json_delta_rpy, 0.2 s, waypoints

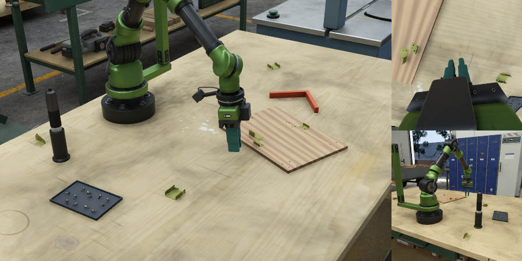R 451 -81 827, 9 3 -100, 37 -93 0, 12. Camera 1063 -1059 1503, -53 70 -48, 80 59 -2

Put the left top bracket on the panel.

{"arm": {"position": {"x": -12.7, "y": -83.9, "z": 0.0}, "rotation": {"roll": 1.3, "pitch": -3.4, "yaw": 29.9}}}
